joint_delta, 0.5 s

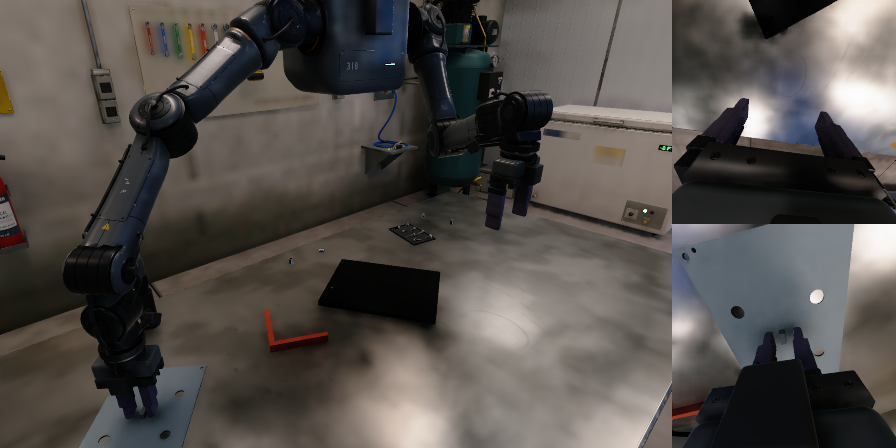R joints 6 61 -34 37 -51 1 84, 224 -706 23, 0 0 -100, -58 -81 0, 27. L joints 28 -11 -33 85 15 -115 20, 504 -20 296, 0 1 -100, 1 100 1, 94. Torso joints 581. Base. Camera 851 -762 608, -70 58 -40, 64 77 -1

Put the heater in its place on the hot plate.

R515490490477501503488499
